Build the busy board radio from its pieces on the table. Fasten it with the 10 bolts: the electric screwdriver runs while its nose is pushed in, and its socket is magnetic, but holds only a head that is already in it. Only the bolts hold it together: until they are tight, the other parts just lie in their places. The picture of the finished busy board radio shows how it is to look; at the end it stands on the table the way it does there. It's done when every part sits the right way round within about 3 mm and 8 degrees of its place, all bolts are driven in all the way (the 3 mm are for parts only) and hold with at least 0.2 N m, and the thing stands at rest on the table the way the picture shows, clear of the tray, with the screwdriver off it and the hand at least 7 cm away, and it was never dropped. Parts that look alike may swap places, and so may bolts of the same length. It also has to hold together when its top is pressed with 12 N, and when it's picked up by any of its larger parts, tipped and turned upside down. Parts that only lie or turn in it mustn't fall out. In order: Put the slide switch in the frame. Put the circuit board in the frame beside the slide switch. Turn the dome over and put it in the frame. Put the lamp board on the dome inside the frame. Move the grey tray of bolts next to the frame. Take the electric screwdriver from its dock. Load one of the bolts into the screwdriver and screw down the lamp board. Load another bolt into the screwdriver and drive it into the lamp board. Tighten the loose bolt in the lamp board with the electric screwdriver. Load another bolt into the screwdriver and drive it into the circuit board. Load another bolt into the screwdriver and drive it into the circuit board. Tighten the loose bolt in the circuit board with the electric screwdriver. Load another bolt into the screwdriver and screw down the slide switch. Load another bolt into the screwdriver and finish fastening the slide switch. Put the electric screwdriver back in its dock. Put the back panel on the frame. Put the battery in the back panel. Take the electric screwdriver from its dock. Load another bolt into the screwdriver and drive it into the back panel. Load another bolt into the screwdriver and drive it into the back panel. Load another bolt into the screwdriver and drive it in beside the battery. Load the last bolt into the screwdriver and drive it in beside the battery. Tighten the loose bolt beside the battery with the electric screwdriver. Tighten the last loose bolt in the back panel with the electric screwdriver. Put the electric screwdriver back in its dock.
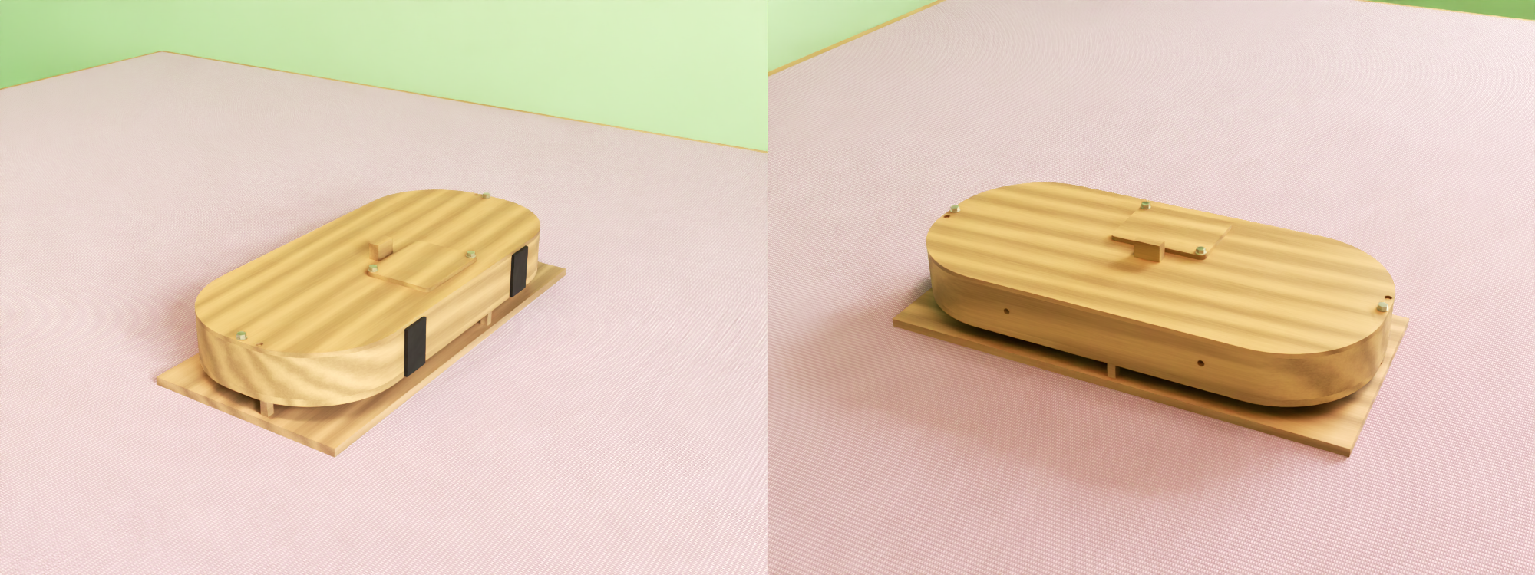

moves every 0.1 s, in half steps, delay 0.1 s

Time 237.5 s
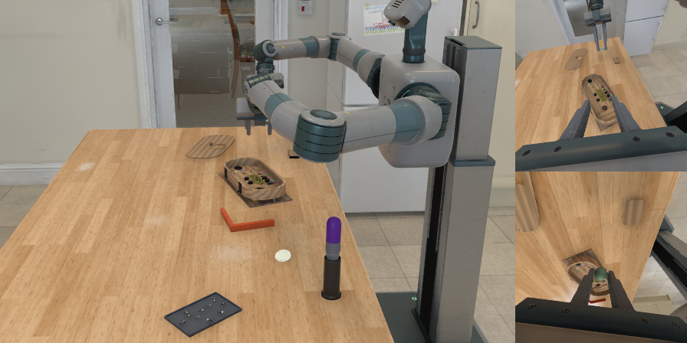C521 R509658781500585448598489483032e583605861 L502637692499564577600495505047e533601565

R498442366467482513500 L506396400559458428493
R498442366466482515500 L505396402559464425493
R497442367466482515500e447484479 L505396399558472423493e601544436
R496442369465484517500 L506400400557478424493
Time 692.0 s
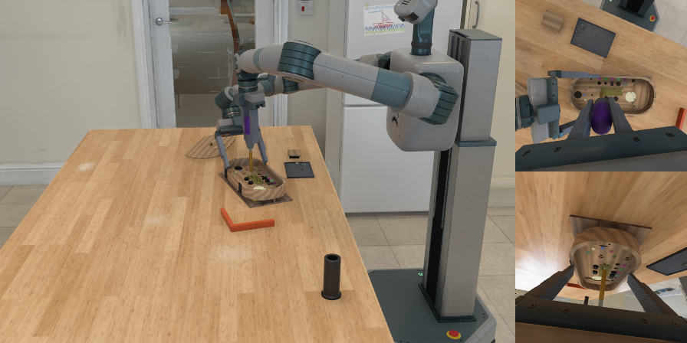C521 R492685744525570433593500536127e534635850 L495662741504600503552500415034e530580664

hold
hold
hold
hold
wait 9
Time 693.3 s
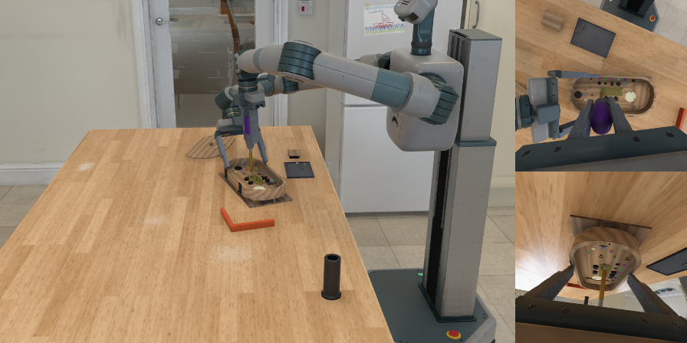C521 R492685744525570433593500536127e534635850 L495662741504600503552500415034e530580664

hold
hold
hold
hold
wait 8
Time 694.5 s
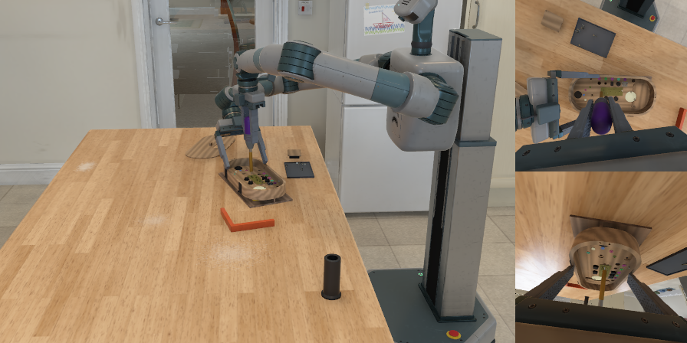C521 R492685744525570433593500536127e534635850 L495662741504600503552500415034e530580664

hold
hold
hold
hold
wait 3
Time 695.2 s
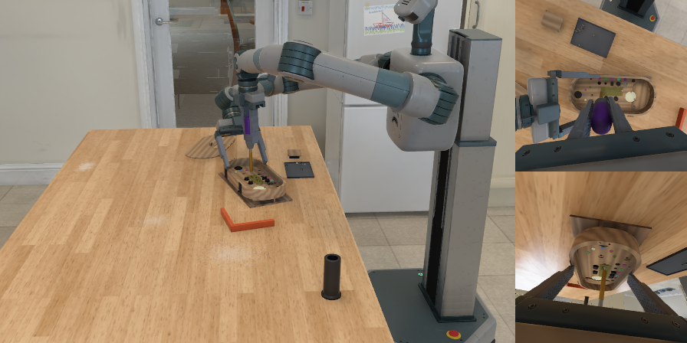C521 R492685744525570433593500536127e534635850 L495662741504600503552500415034e530580664

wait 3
L501498498
L498498496
L498500496
hold
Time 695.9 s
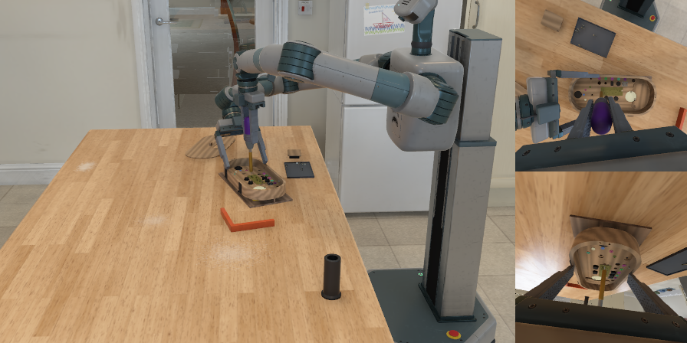C521 R492685744525570433593500536127e534635850 L495662741504600503552500415034e530580664

L501500498
L501500498
L499500497
L498500499
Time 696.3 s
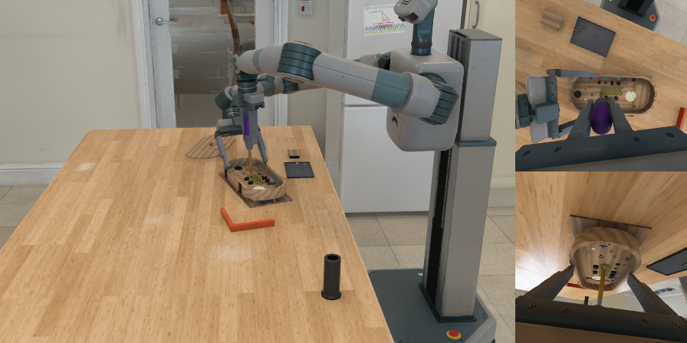C521 R492685744525570433593500536127e534635850 L495663741504600503552500415034e530580664

L499500497
hold
L503498495
L505496496
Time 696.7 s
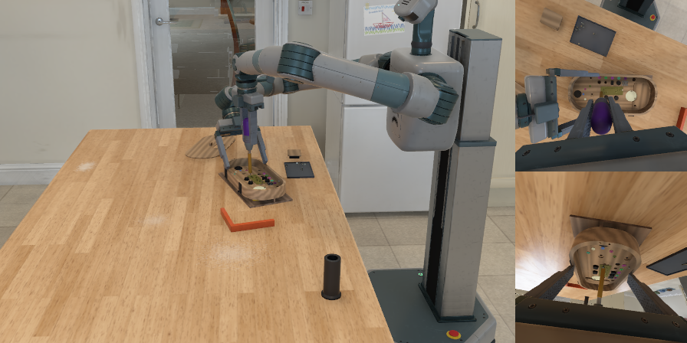C521 R492685744525570433593500536127e534635850 L494663741504600503552500415034e529581664

L505496499
L506496501
hold
L502498504
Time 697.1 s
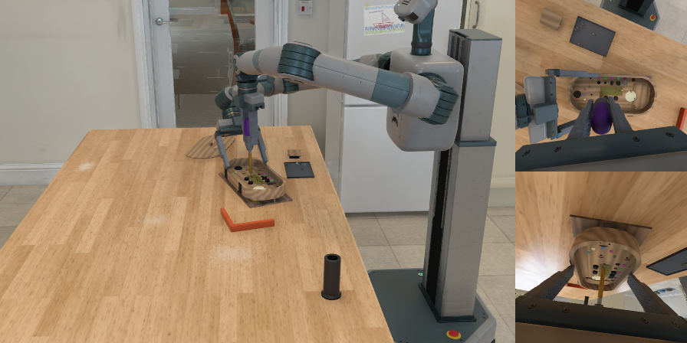C521 R492685744525570433593500536127e534635850 L495663741504600503553500415034e529581663

hold
L499498502
L499498497
hold
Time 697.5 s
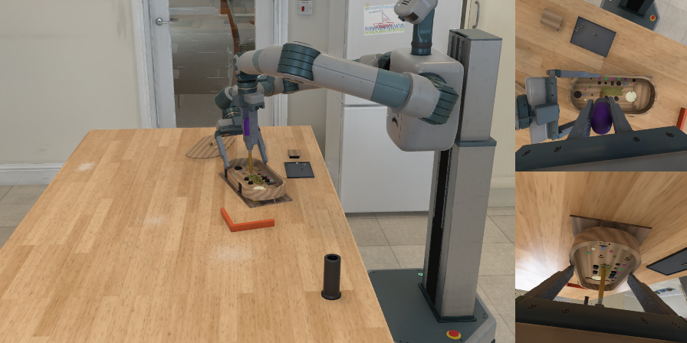C521 R492685744525570433593500536127e534635850 L495663741504600502552500415034e529581664

hold
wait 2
L502498497
L504498498
hold
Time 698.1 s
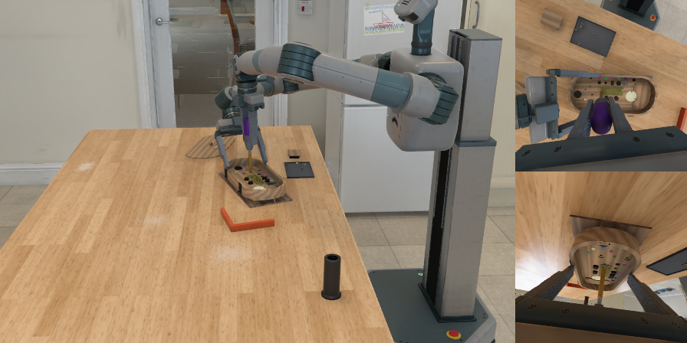C521 R492685744525570433593500536127e534635850 L495663741504600503552500415034e529581664

L503498499
L500500500
L500504500
L501506498
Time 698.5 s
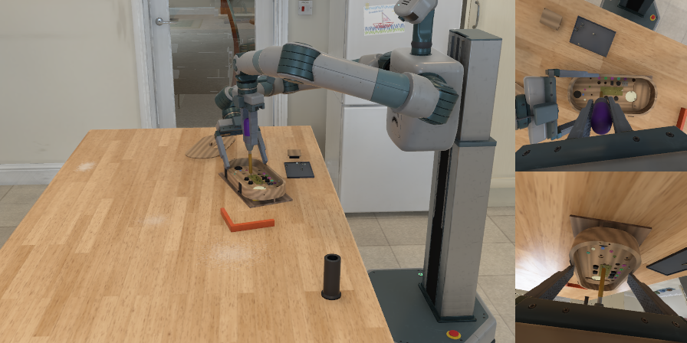C521 R492685744525570433593500536127e534635850 L495664741504600503552500415034e529581664

L501506498
L501506498
R503498499500500500500 L501496498
hold
hold
